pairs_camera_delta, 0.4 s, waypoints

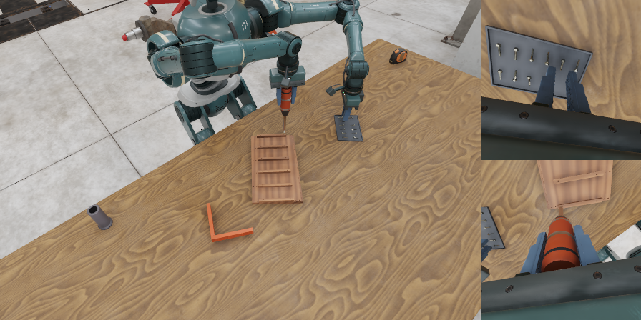R 159 -209 1020, 8 64 76, -100 9 2, 36. L 424 -181 1174, 7 64 76, 9 -77 64, 17. Base. Camera 851, -7 -64 -76

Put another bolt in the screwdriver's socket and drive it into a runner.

R: position x=-1 y=+4 z=+6 grip=-36 | L: position x=+0 y=+0 z=+0 | base forward=+0 left=+0 turn_left=+0.0
